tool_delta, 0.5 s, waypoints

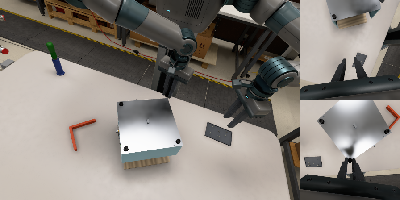R 152 549 490, 0 100 0, -83 0 56, 17. L 392 527 354, -1 100 1, -10 -1 99, 32. Base. Camera 805, 10 77 63, 99 -13 0

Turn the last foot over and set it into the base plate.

R500499505500500500483 L500499500500499500500 B500500500
